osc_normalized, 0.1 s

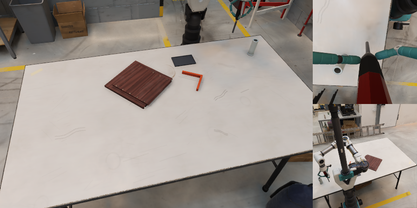R 245 204 970, 1 0 -100, -88 48 0, 26, tips 0 -15 166, 24 15 171, -13 8 165. Base. Camera 1505 -677 1783, -63 17 -76, 24 97 1

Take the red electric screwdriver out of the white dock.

[-0.019, -0.019, -0.052, 0.000, 0.000, 0.000, 0.87, 0.000, 0.000, 0.000, 0.000, 0.000, 0.000, 0.000, 0.000, 0.000, 0.000, 0.000, 0.000]
